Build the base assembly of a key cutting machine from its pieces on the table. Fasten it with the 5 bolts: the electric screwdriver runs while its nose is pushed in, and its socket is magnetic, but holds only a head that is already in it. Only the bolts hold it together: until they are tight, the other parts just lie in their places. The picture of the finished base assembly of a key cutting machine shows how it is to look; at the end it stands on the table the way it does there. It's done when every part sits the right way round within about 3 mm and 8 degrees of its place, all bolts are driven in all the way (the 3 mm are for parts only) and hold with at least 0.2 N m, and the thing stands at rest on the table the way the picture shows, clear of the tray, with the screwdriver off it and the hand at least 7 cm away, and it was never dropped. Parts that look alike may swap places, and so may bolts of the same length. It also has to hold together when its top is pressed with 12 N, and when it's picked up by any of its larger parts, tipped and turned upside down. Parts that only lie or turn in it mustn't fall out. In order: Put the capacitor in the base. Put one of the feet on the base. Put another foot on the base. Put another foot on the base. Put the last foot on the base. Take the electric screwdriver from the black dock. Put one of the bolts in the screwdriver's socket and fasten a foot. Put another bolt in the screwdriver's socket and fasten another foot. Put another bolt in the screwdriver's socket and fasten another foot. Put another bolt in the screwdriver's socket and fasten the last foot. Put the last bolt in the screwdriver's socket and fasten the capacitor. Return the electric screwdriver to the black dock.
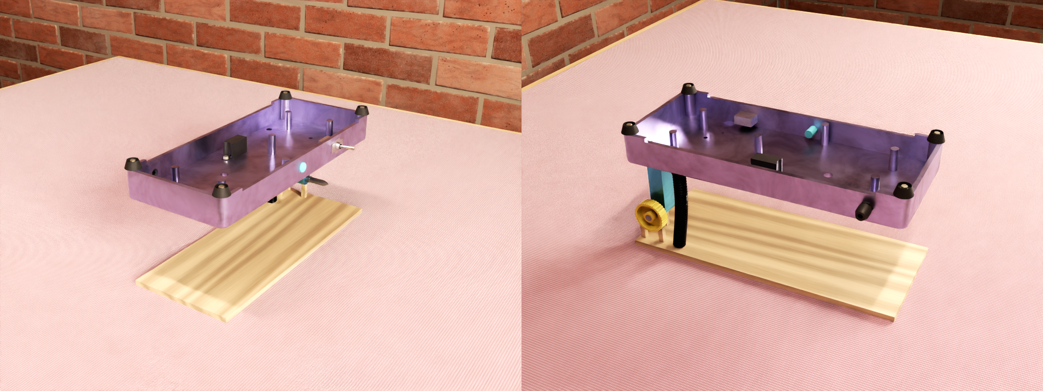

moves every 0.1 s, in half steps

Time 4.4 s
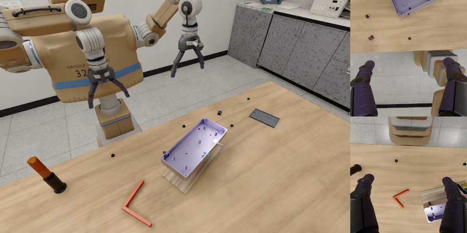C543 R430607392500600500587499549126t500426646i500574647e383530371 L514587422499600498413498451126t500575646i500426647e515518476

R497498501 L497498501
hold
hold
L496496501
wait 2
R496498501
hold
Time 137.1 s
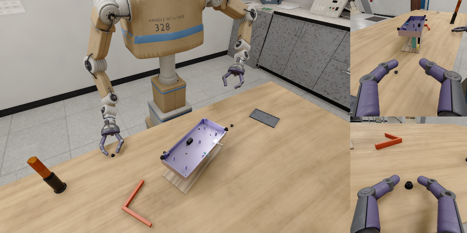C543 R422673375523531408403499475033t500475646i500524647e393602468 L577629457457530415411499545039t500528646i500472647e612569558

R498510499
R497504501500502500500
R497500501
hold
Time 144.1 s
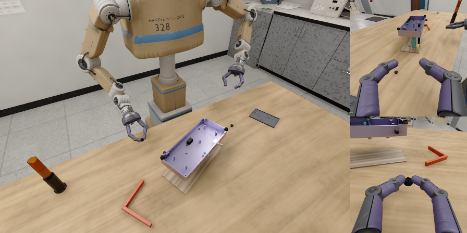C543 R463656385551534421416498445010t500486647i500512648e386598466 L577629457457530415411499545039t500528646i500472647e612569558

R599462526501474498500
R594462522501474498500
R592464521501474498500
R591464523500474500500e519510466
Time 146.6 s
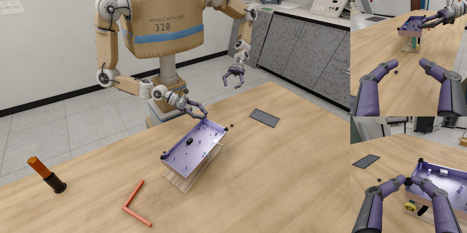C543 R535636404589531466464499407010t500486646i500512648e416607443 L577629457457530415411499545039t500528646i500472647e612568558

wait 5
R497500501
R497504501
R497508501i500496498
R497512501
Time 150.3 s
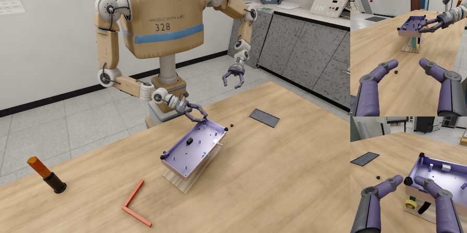C543 R535641404589531466464499407021t500481646i500519647e417607444 L577629457457530415411499545039t500528646i500472647e612568558

Rt500498500i500503500
R497494501
R497488501t500496500i500504500
R496480501i500502500
R498474499i500502500
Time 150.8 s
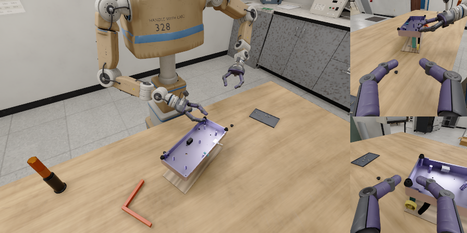C543 R535639404589531466464499407028t500477646i500522647e416607444 L577629457457530415411499545039t500528646i500472647e612568558

R498474499
R497480501
hold
R497494501
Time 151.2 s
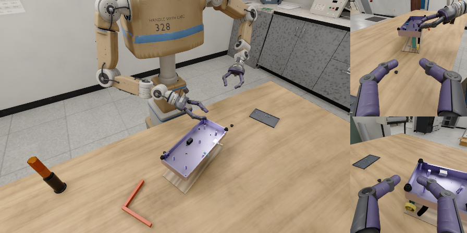C543 R535635404589531466464499407030t500477646i500523647e416607444 L577629457457530415411499545039t500528646i500472647e612568558

hold
hold
hold
R497498501
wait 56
L497502495500496500500
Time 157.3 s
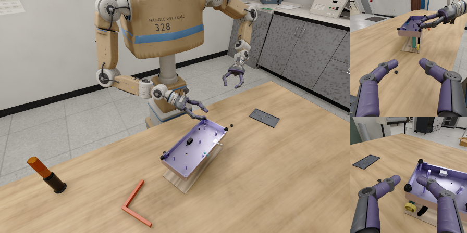C543 R535635404589531466464499407030t500477646i500523647e416607444 L577629457457530415410499545039t500528646i500472647e612568558

L497512489500490500500t500498500i500502500
L499526477500482500500t500497499i500505499
L500542462501472498500t500492498i500511497
L500556448501464498500t500487496i500519494
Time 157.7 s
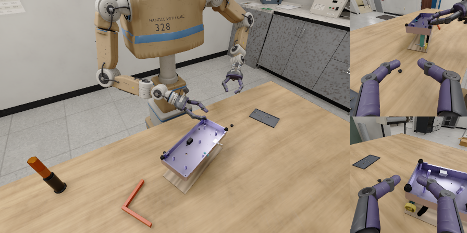C543 R535635404589531466464499407030t500477646i500523647e416607444 L578637451470530409405499531027t500523645i500479645e608576556

L501568437500460500500t500485496i500521493
L503572434500464500500t500504502i500494503
L502572435500472500500
L505566439501480498500
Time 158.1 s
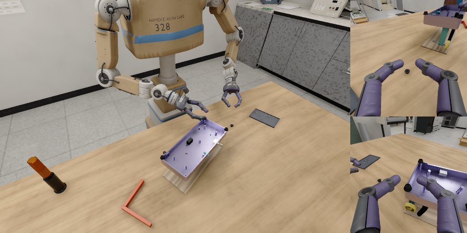C543 R535635404589531466464499407030t500477646i500523647e416607444 L579652438491529405400499509026t500522646i500480646e595594547

L505558445501486498500
L503544459500490500500
L500528473500494500500i500499500
L500512487
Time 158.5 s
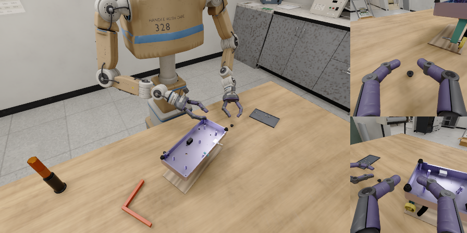C543 R535635404589531466464499407030t500477646i500523647e416607444 L580661430496529404400499504031t500524646i500477647e586601537

hold
hold
hold
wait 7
L498500499
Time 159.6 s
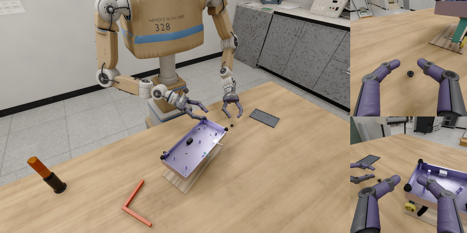C543 R535635404589531466464499407030t500477646i500523647e416607444 L580661429497530405400499503032t500524646i500476647e586602537

L499508497
L498518493
L495534488500498500500
L494544486
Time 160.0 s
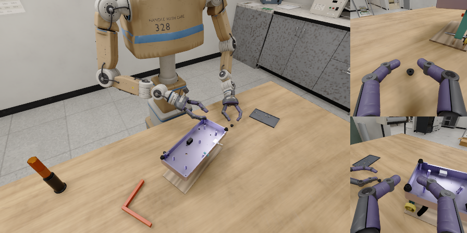C543 R535635404589531466464499407030t500477646i500523647e416607444 L580667427497529404400499503032t500524646i500476647e582604533

L493540489
L496530494
L497520497
L498512499
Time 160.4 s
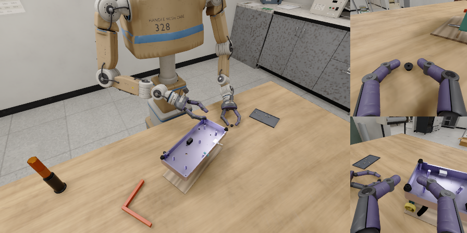C543 R535635404589531466464499407030t500477646i500523647e416607444 L579673426497529404400499503032t500524646i500476647e576606527

hold
L499500502
hold
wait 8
L499500502
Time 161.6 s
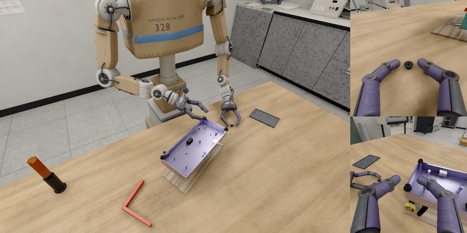C543 R535635404589531466464499407030t500477646i500523647e416607444 L579674426497530405400499502032t500524646i500476647e575606526

L499502502
L497504501
L498504499
L498504499
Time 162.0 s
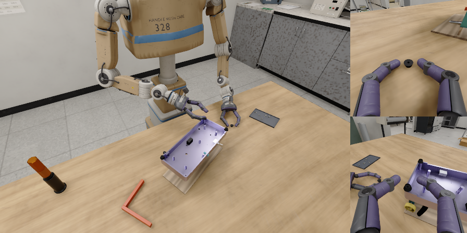C543 R535635404589531466464499407030t500477646i500523647e416607444 L579675426497529404400499503031t500524646i500476647e574606524

L499506502
L499496502
hold
Li500499500
